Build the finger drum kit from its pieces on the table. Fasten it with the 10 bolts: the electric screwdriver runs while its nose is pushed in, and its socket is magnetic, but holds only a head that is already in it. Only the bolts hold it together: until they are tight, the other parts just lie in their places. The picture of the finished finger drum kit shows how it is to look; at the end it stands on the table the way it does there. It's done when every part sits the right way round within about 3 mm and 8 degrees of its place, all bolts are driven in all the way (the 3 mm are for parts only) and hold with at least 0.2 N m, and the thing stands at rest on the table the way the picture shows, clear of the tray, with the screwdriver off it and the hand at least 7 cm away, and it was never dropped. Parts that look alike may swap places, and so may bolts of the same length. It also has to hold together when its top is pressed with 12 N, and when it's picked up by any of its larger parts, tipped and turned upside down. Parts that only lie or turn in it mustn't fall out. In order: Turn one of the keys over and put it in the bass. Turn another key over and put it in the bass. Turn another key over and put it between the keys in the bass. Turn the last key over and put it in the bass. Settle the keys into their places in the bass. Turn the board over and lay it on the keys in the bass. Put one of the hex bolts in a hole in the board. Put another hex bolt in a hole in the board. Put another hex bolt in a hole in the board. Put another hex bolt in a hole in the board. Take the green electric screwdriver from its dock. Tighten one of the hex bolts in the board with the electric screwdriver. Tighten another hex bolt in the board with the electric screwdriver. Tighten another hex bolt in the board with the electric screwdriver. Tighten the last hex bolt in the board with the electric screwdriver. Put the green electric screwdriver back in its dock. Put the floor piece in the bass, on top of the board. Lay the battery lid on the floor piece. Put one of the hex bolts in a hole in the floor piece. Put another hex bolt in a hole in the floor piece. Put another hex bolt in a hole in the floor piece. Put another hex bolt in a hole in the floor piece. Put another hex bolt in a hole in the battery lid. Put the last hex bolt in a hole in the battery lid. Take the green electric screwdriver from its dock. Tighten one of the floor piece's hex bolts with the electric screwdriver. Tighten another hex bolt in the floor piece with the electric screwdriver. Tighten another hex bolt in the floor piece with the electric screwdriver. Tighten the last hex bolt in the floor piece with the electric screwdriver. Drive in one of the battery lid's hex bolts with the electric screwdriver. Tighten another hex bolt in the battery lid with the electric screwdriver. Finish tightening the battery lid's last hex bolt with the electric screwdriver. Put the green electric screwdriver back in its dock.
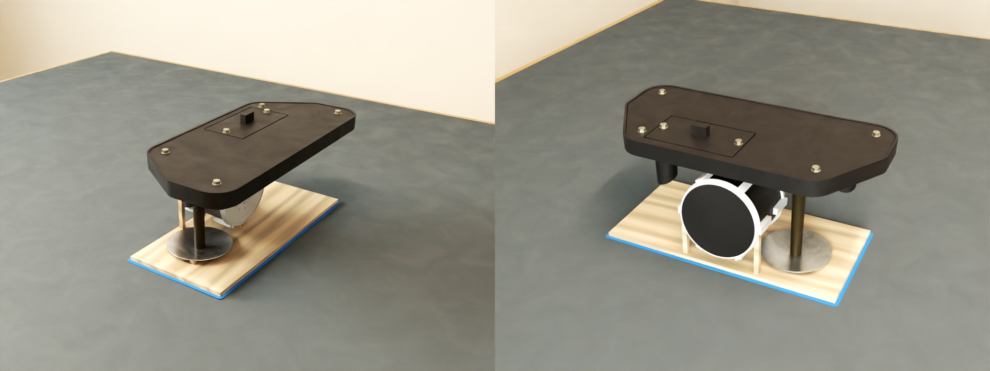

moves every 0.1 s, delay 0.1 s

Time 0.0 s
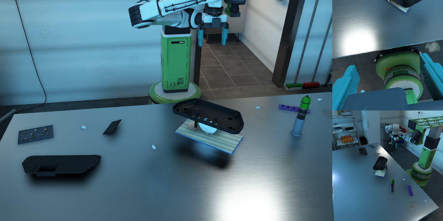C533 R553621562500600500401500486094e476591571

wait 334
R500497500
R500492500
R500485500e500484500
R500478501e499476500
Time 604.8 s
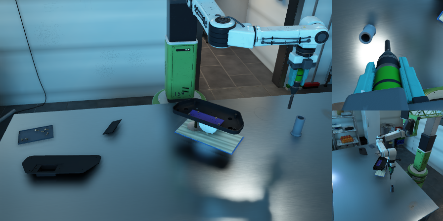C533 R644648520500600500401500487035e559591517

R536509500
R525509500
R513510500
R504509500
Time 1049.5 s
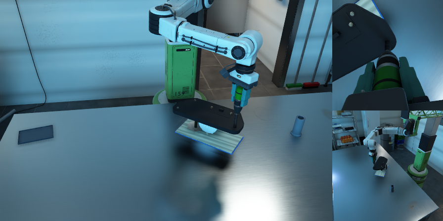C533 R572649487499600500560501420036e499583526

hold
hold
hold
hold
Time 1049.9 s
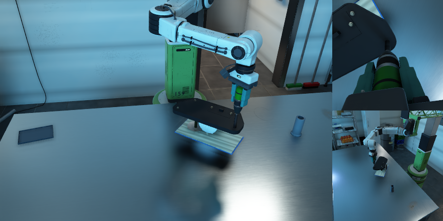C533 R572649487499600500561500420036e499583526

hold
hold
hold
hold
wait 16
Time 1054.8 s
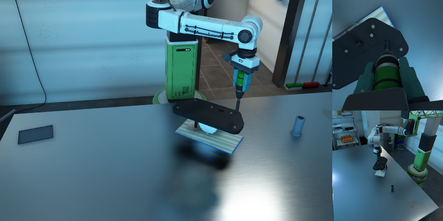C533 R576640505500600500560500420036e496578527

R506508525
R504510516
R502510508
R501508503
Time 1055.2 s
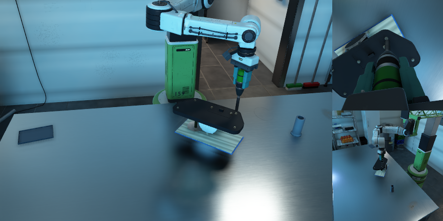C533 R578645512500600500560500420036e497580527

hold
hold
hold
hold
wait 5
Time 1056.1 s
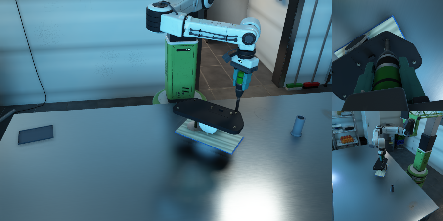C533 R578646512500600500560500420036e497581527

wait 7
R500501500
R500503500
R500503500
R500502500
R500502500
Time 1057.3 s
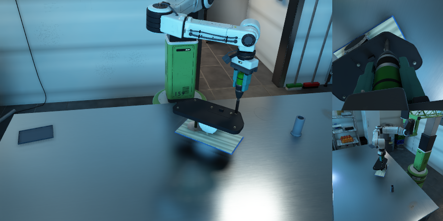C533 R578647512500600500560500420036e497582527

R499502500
R499503500
R499504500
R500505500
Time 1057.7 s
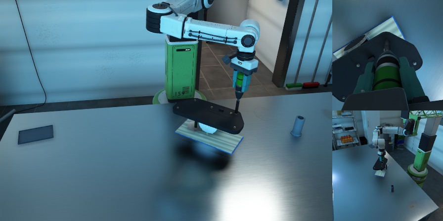C533 R578648512500600500560500420036e497582527

R500505500
R500505500
R500504500
R500505500
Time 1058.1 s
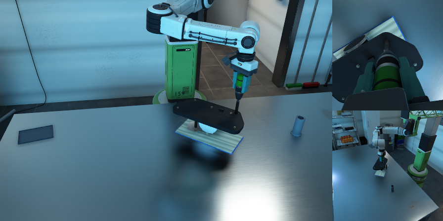C533 R578649512500600500561500421036e497583527

hold
R500504500
hold
hold
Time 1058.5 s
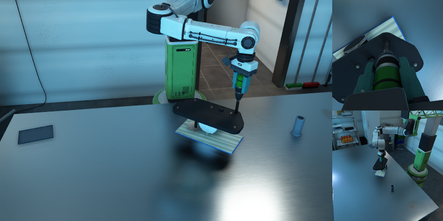C533 R578649512500600500560500420036e497583527

hold
hold
hold
hold
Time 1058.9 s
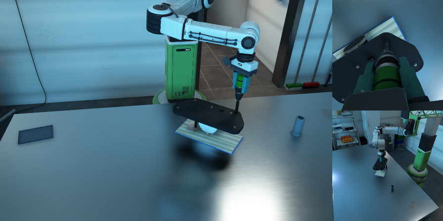C533 R578649512500600500560500420036e497583527

hold
hold
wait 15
R499498500
R498491500
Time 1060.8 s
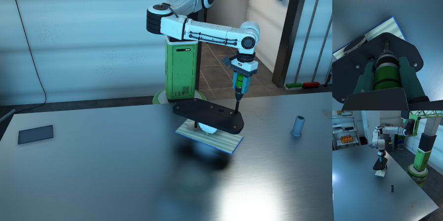C533 R578649512500600500560500420036e497582527

R492484501e491495505
R483477503
R469478507
R457485509
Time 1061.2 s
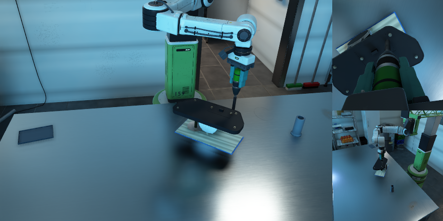C533 R571641513500600500560500420036e490579531

R449487510
R447490510500500500500
R446494510
R446497510
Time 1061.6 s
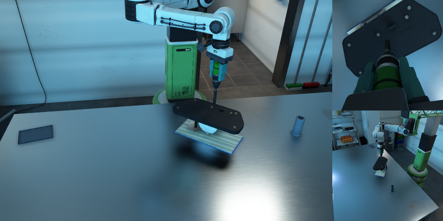C533 R549638517500600499560499420036e471576548

R446501510
R448505509e470506548
R454508509
R461508508
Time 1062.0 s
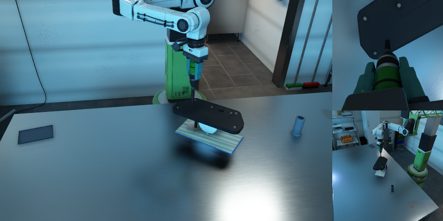C533 R527640521500600500560500420036e458578568

R469508506
R478509503
R488510502
R495509501
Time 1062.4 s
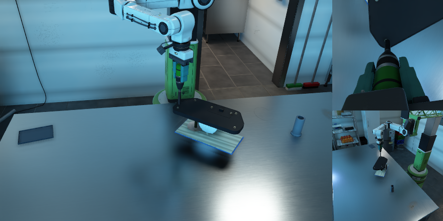C533 R517644523500600500560500420036e454580577

R498506500
R500501500
hold
hold
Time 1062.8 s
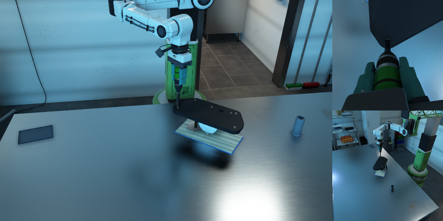C533 R517646523500600500560500420036e454581577

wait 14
R500501500
R499503500
R499503500
R500502500
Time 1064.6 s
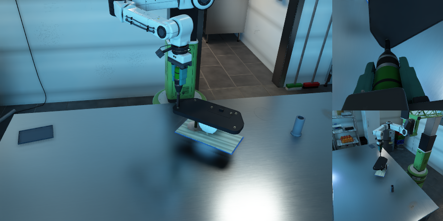C533 R516647523500600500560500420036e454582577

R500502500
R500502500
R500503500
R500504500
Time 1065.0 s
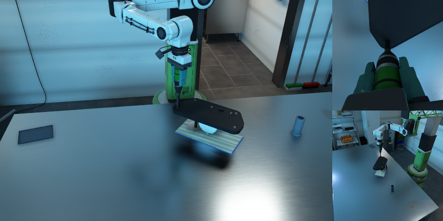C533 R516647523500600500560500420036e454582577

R500504500
R500504500
R500504500
R500504500
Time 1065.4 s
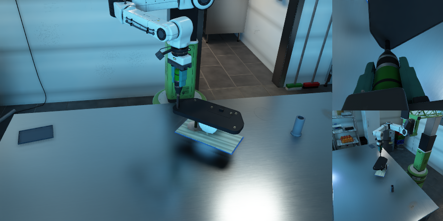C533 R516649523500600500560500420036e454582577

R500504500
R500504500
R500504500
hold
